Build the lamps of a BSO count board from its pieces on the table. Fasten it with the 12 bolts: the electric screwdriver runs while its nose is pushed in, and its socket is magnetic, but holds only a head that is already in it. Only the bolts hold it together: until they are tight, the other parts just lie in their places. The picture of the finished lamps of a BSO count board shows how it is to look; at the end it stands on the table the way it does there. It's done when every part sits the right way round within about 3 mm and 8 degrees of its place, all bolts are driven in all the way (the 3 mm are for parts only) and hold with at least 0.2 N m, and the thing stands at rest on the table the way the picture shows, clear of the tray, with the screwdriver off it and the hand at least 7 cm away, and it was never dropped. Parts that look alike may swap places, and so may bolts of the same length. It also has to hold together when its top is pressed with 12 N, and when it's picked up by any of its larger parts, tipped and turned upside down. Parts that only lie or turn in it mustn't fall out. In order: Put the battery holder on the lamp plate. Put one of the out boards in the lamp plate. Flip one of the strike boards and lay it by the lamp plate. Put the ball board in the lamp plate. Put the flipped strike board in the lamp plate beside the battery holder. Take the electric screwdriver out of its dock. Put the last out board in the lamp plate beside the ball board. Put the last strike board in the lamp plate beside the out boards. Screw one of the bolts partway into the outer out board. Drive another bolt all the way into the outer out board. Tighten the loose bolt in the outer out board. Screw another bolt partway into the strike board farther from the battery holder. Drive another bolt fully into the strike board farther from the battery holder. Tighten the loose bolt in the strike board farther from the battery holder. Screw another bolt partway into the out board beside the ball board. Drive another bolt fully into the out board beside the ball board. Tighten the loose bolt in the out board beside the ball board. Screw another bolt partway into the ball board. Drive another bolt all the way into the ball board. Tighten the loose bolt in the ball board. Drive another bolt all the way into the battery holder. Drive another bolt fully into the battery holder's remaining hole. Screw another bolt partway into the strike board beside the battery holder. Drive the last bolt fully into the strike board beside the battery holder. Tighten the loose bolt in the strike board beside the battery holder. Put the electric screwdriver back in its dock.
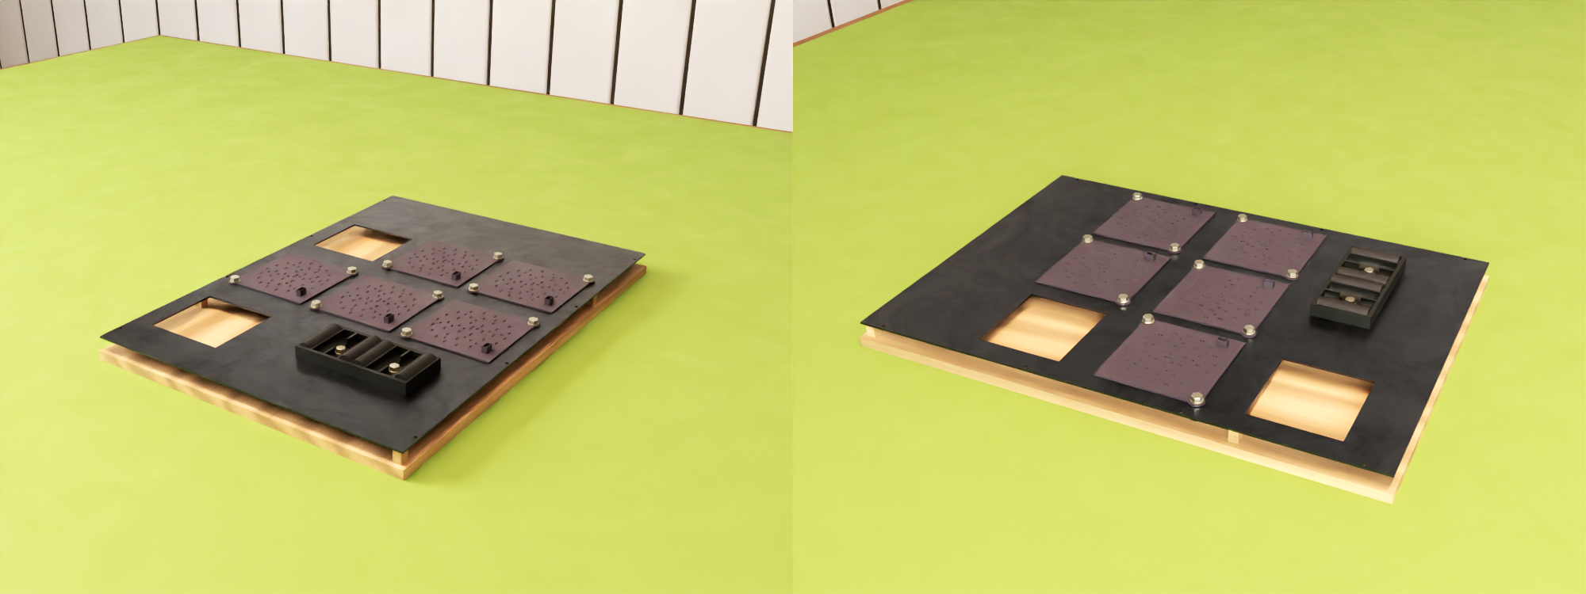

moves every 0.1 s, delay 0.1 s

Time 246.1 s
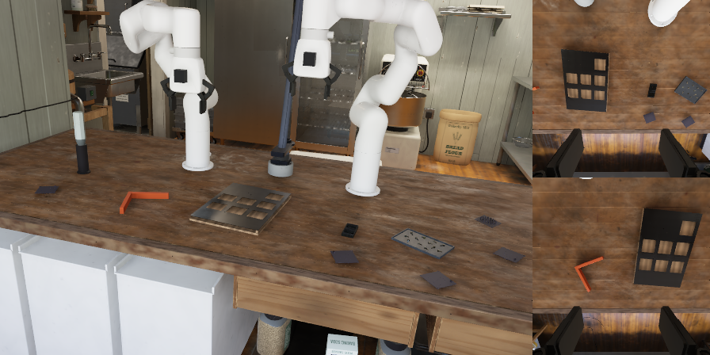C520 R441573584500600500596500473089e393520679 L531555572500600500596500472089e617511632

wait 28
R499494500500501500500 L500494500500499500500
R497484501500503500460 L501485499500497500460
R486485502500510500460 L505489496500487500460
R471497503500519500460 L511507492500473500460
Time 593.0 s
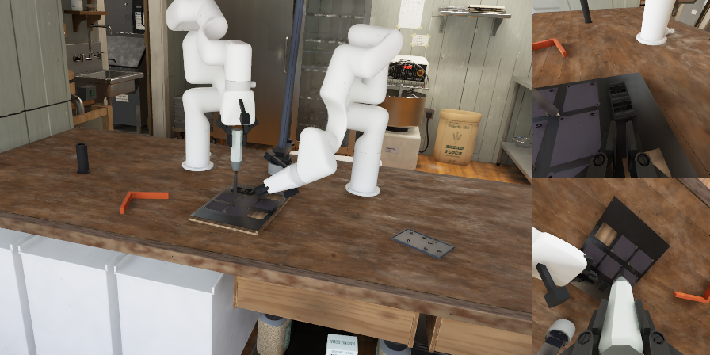C520 R479594581501600499404501471034e434508675 L499639596430555546556500583012e576515606

hold
hold
hold
hold
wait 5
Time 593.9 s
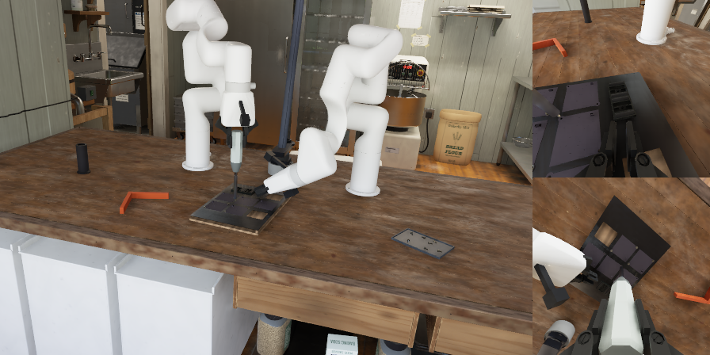C520 R479595581501600499404501471034e435508675 L499640596430555547556500583012e576515606

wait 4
R500500500
R501502499 L500501499
L500502499
R500501500 L500503500
hold
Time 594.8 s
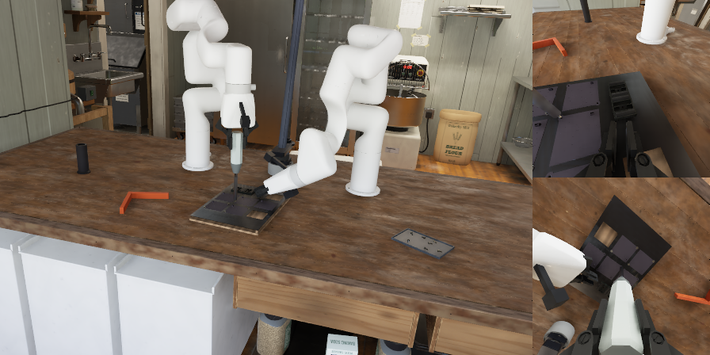C520 R479596581501600499404501471034e435508675 L499640596430555547556500583012e576515605

L500502500
R500499500
hold
R501500501 L500503501
hold
R500499500
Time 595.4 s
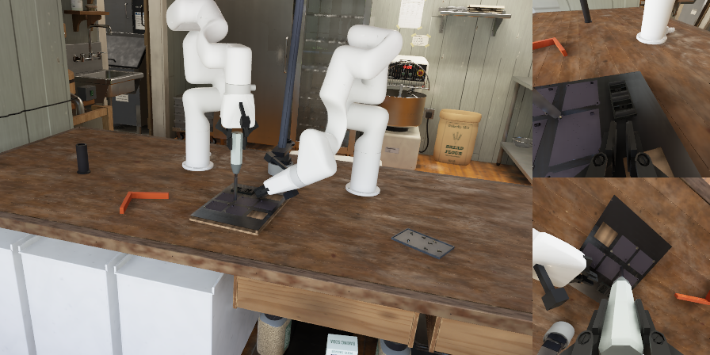C520 R479596581501600500404501471034e435508675 L499640596430554547556500583012e576515605

hold
R499499499
hold
hold
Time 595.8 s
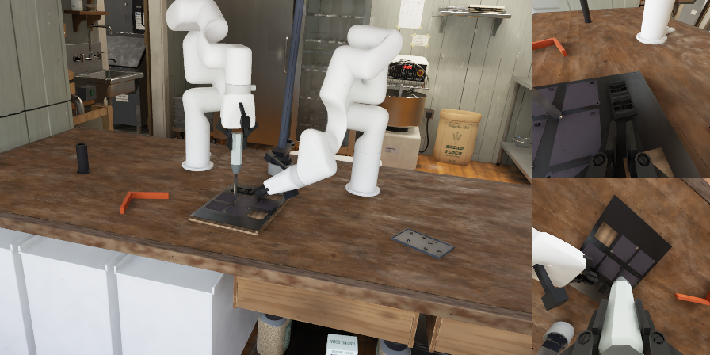C520 R479596581501600500404501471034e435508675 L499640596430554547556500583012e576515605

R500500500
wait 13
R500501500
hold
R500500500
R500498500
R500497500
hold
R501497500
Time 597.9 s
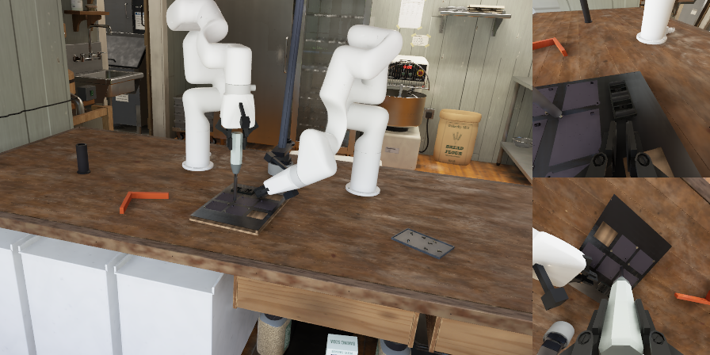C520 R479596581501600500404501471034e435508675 L499640596430554547556500583012e576515605

hold
hold
R500499499
hold
R500499500
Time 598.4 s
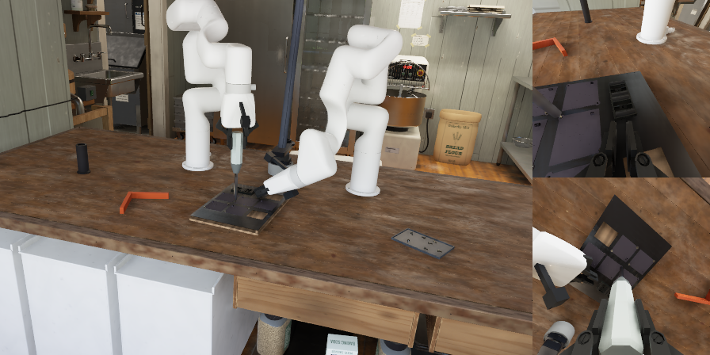C520 R479596581501600499404501471034e435508675 L499640596430554547556500583012e576515605

hold
R500500501
hold
R499499500
R500499499
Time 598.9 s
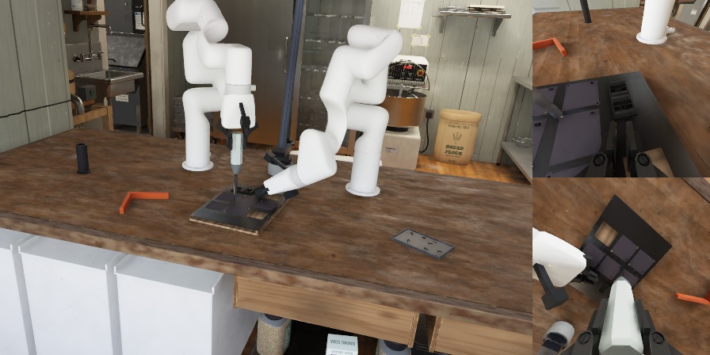C520 R479596581501600500404501471034e435508675 L499640596430554547556500583012e576515605

hold
hold
hold
hold
R500500500
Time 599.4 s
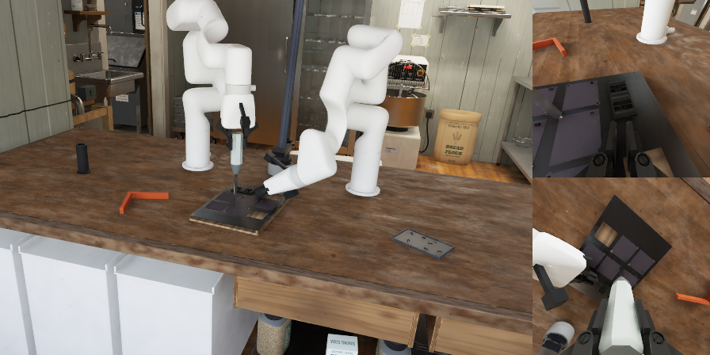C520 R479596581501600499404501471034e435508675 L499640596430554547556500583012e576515605

hold
hold
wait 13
R500500501
L500504500
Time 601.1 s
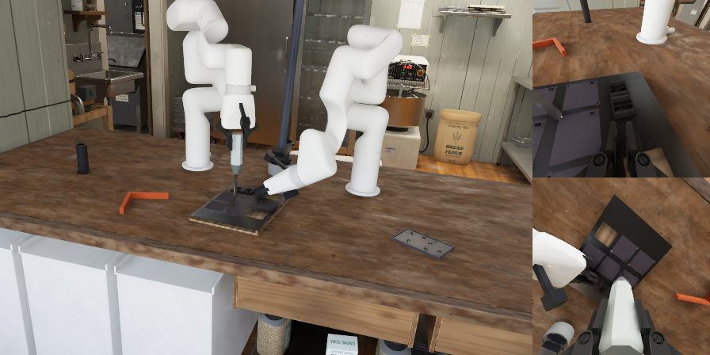C520 R479597581501600499404501471034e435508675 L499640596430554547556500583012e576515605

R500500500
hold
R500500500
hold
R500500501
